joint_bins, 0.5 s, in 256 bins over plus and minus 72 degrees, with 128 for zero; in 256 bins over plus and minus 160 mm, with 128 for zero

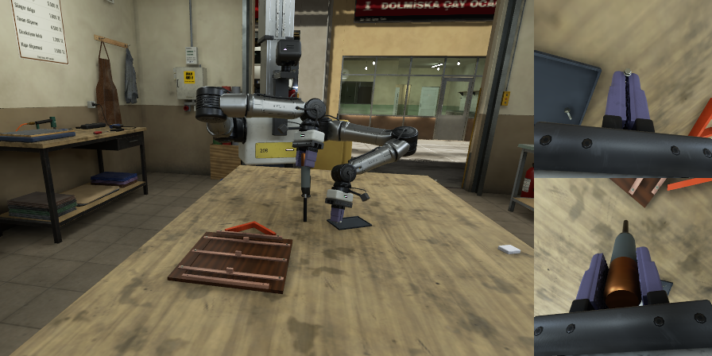R joints 108 18 -95 104 91 -96 -25, 490 -31 1034, 25 -19 -95, -92 -35 -17, 30. L joints 88 43 -112 125 58 -57 -69, 440 127 807, 27 -24 -93, 28 -91 31, 2. Torso joints 243. Base. Camera 1402 -413 1235, -93 26 -25, 26 96 2

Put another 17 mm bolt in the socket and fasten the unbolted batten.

126 121 135 105 138 124 77 0 122 110 124 127 68 112 136 0 124 128 128 128
